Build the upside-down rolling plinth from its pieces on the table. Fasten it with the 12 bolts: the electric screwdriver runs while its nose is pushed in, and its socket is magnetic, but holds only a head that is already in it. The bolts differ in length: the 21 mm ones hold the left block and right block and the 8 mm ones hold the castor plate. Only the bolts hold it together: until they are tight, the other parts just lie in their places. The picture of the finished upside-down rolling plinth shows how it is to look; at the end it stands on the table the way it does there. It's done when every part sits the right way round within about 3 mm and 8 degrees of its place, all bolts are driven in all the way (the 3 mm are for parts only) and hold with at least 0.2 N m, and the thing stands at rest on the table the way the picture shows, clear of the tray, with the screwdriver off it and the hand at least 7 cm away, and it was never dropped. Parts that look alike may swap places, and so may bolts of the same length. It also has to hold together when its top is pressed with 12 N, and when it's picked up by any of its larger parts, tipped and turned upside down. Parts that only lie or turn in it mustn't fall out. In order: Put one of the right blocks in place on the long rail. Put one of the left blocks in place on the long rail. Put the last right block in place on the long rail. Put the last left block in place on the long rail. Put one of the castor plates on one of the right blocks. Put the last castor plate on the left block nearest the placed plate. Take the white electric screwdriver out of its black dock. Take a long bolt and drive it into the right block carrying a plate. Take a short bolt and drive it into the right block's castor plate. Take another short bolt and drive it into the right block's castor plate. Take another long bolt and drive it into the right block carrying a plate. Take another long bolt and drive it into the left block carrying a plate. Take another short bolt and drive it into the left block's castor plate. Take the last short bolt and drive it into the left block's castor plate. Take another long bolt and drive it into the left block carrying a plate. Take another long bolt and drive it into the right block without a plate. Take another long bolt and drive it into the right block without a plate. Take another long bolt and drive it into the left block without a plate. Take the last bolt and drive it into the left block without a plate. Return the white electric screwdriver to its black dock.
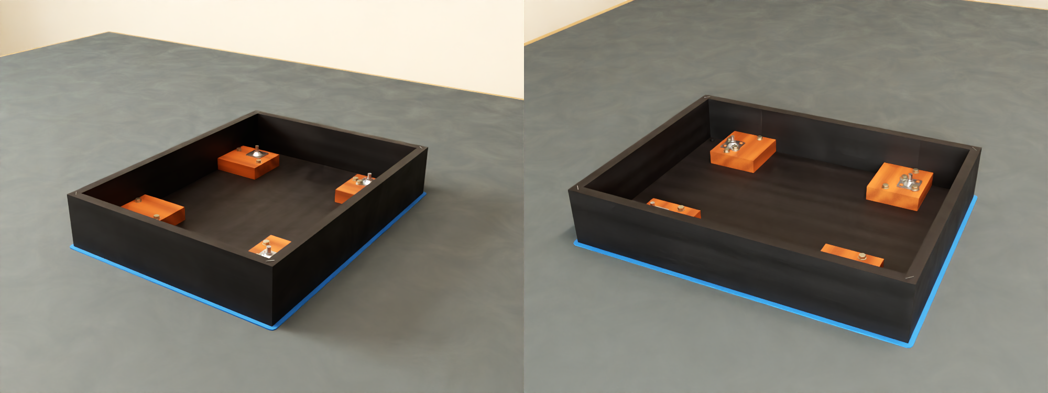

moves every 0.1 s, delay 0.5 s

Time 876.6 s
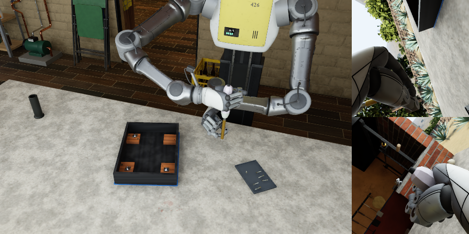C536 R559630467596496529529497404000t523566614i522545569m505544569r489540564e452621544 L549680470550533420584505554000t519453622i520446622m507452569r489454562e629669509

R450509491500508501500 Lt502482491i504516490m500500501r500500501
R450509492500508501500 Lt501487494i502511494m500500502r500500502
R451510493500508500500 Lt501488494m500500502
R453510492499508500500 Lt501489495i502510495m500500503r500501502
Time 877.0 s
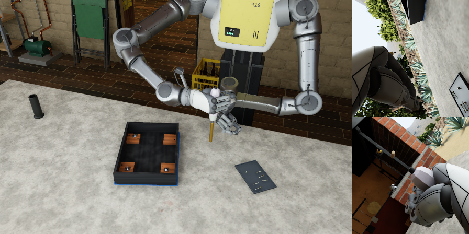C536 R544633464598496521521496402000t523566614i522545569m505544569r489540564e447621551 L562684476550533420584506554000t519453622i520446623m507452569r489454561e641673515

R453509492499508501500 Lt501489495
R453508492500508501500 Lt501490495i501509495
R453507492500509500500 Lt501492497i501506497m499500501r500500501
R455506492500509500500m500504496 Lt501492497m499500502r500500502
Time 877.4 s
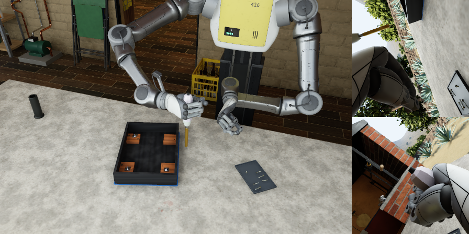C536 R522638459600496509509497400000t523566614i522545569m506544569r489540564e442620558 L562684476550533420584505555000t519453622i521446623m507452571r489454563e641673515

R454508493500508501500i501506493 Lt501491496i502508496
R453508493500508501500 Lt501494498i501505498
R453509493500509500500 Lt500495498i500504498m500500502r500500501
R455509493500509500500 Lt500497498i499502499r500501502
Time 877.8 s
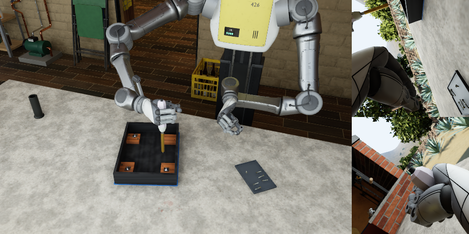C536 R501642455600496497497496400000t523566614i522545569m506544569r489540564e440621563 L562684476550533420584505555000t519454622i520446623m507452572r489455564e641673515

R466514494500507501500 Lt500500499i499500500m500501503r500501503
R480520496500504501500 Lt501494497i501505497
R492523498 Lt502484493i503513492m500500501r500500499
R499521499m499504497 Lt503480490i504517489m500499497r500500497
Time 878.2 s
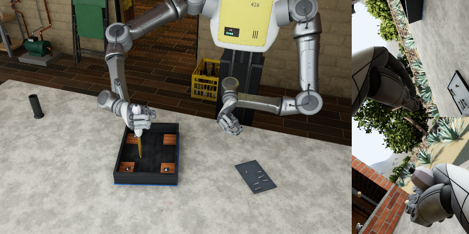C536 R481646451599496485484496401000t523566614i522544569m506544569r489540564e439622565 L562684476550533420584505555000t519454623i520446623m506452574r489455566e641673515

R502513500 Lt502483492i503515491m500500497
Lt501487493i502512493m500500497r500499497
Rr499507494 Lt501492496i502507496m500500498
Rm500504496 Lt501492497i501507497m500499500r500499500
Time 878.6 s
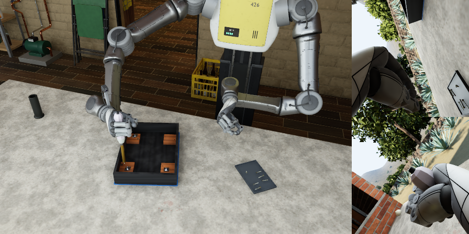C536 R470653449598496478478496402000t523566614i522544569m506544569r489540564e441625563 L562684476550533420584505555000t519454623i520445623m507454577r489456569e641673515

R501499501 Lt502484492i502515491
Lt501489495i500509495m500500499r500499500
R502498501 Lt500497498i499502499m500500501r500500501
Lt501496498i501503499m500500502r500501502
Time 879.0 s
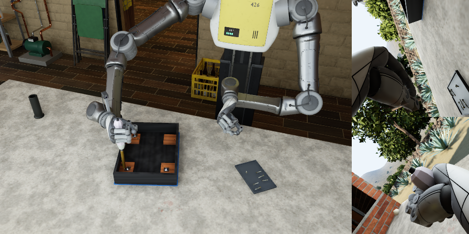C536 R470658448597496478478496403000t523566614i522544569m505544569r489540564e444629561 L562684476550533420584505555000t519453622i522446623m507453573r489455565e641673515

Rm501504496 Lt501492497i501506497
Ri501507494 Lt501486494i502512493m500500501r500501500
Rr500507493 Lt501489495i501509495m500500499r500500499
Lt500495498i500504498m500500499
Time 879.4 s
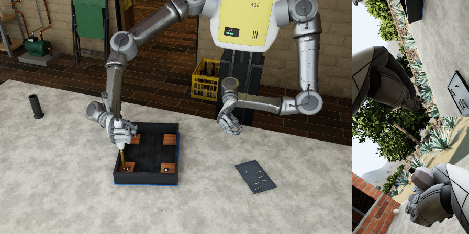C536 R469658448597496478478496403000t523566614i522544569m505544569r489540564e444629561 L562684476550533420584505555000t519454623i520446623m507453573r489455565e641673515

Lt500497498i500502499m500500501r500500501
Lt501495498i501504498m500500502r500500502
Ri500506494 Lt501490495i502508495r500500501
Lt501487494i502511494m500500499r500500499
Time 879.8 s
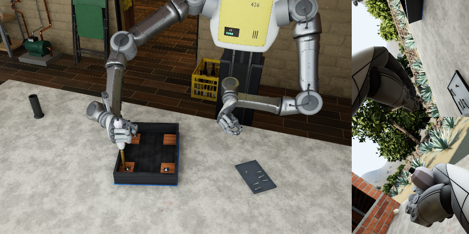C536 R470658448597496478478496403000t523566614i522545569m506544569r489540564e444629561 L562684476550533420584505555000t519454623i520446623m507453575r489456566e641673515

Lt502488494
Lt501487494i501512493m500500497r500499498
Rm499504496 Lt501491496i500507496
Lt501491496m500500499
Lt501491496m500500501
Lt501490496i500508496m500500501r500501500
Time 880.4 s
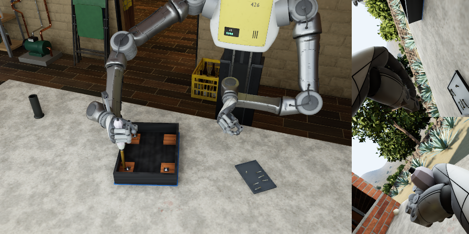C536 R470658448597496478478496403000t523566614i522545569m506544569r490540564e444629561 L562684476550533420584505555000t519454622i521446623m507453576r489456567e641673515

Lt501490495i501509495
Lt501490496i501508496
Ri501506493 Lt501492497i501506497r500500501
Rm501504496 Lt501493497
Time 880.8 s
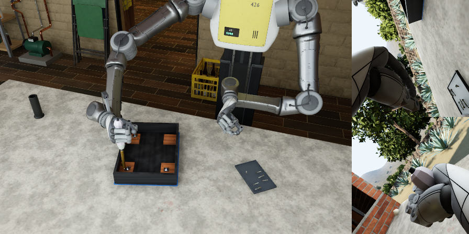C536 R470658448597496478478496403000t523566614i522545569m505544569r490540564e444629561 L562684476550533420584505555000t519454622i521446623m507453573r489455565e641673515

Lt501495498i500503498m500500501
Lt501496498m500500502r500500502
Lt501493497i500505497
Rr499507493 Lt502484492i503514491m499500500r501500500
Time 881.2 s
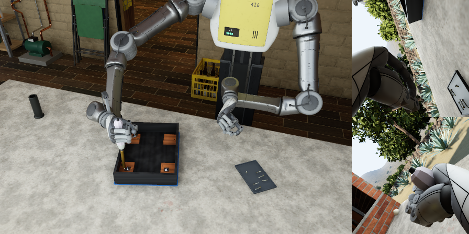C536 R470658448597496478478496403000t523566614i522545569m505544569r490540564e444629561 L562684476550533420584505555000t519454623i521446623m507453574r489456565e641673515

Lt502482491i503516490m500500498r500500498
Lt502482491m500500497r500500497
Lt502483492i503515491m500500497r499499497
Lt501489495i502510495r500499499
Lt501490495i502509495m499500500
Rm499504496 Lt501492496i501507496m500500501r500500501
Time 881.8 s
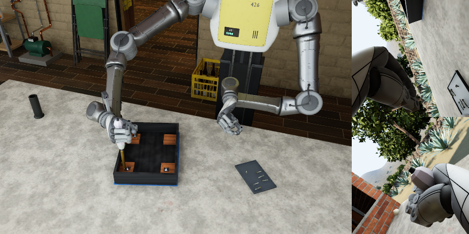C536 R470658448597496478478496403000t523566614i522545569m506544569r489540564e444629561 L562684476550533420584505555000t519454622i520446623m507453575r490456567e641673515

Lt501491496m500500502r500501501
R503499501 Lt501489495i499509495
R504501501r499507494 Lt502481490i503517489m501500500
R504501501 Lt502481491i503516490m500500498r500499499
